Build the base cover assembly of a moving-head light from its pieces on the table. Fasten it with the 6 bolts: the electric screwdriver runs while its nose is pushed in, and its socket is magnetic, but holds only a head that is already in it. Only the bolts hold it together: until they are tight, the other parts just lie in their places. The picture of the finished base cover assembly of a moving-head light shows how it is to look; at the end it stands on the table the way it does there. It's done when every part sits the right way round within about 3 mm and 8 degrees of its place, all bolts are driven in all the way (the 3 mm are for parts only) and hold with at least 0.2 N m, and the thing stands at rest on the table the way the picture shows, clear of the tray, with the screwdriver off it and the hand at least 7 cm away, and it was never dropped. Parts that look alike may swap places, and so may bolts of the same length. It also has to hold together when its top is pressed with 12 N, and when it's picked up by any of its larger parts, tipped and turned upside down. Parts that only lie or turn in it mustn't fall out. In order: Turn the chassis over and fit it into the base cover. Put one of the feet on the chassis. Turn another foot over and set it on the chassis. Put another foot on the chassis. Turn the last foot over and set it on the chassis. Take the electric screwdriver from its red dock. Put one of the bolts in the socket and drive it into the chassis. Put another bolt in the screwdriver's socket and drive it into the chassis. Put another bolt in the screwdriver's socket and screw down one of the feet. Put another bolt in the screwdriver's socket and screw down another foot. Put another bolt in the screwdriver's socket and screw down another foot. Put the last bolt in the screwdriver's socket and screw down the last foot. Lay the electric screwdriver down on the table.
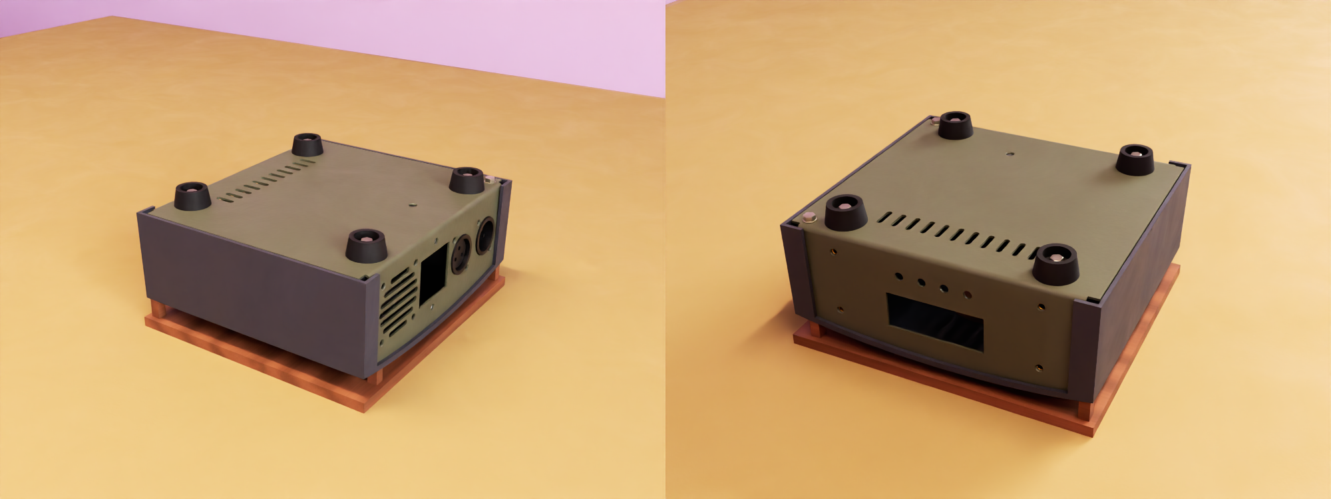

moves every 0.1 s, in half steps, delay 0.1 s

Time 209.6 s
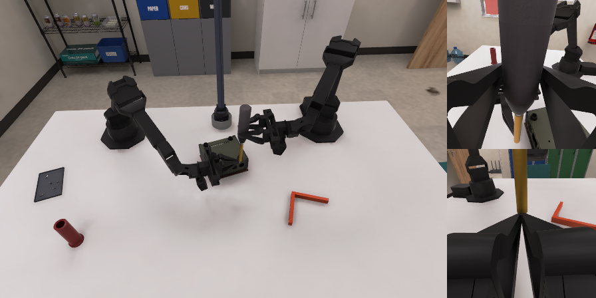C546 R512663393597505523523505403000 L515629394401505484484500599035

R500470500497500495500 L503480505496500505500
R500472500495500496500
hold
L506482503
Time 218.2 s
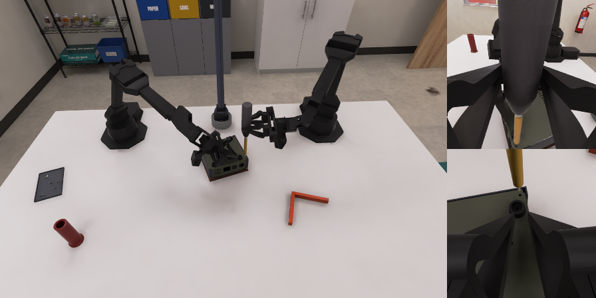C546 R511679413570569518517508402014 L518643414401512493493501600034

hold
hold
L502488499
hold
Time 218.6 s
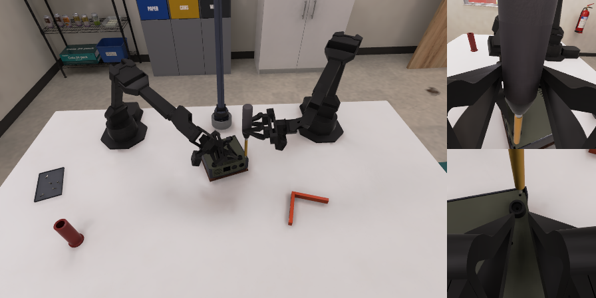C546 R511679413570569518517508402014 L518644414401512493493501600034

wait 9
L498488501
L497492502
hold
hold
hold
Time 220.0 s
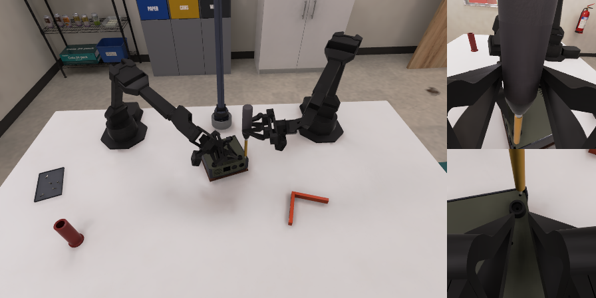C546 R511678413570569518517508402014 L518645414401511493493501600034

L499488503
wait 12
L499488503
L500490504
L500492504
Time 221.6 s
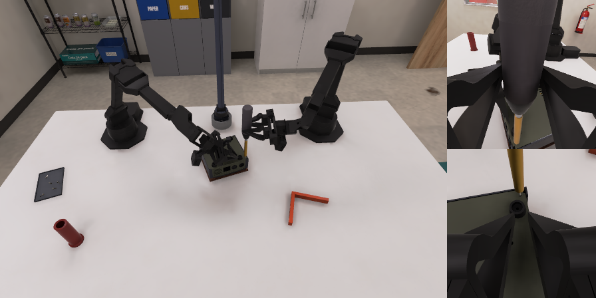C546 R511678413570569518517508402014 L518645414401512493493500600034

hold
hold
hold
hold
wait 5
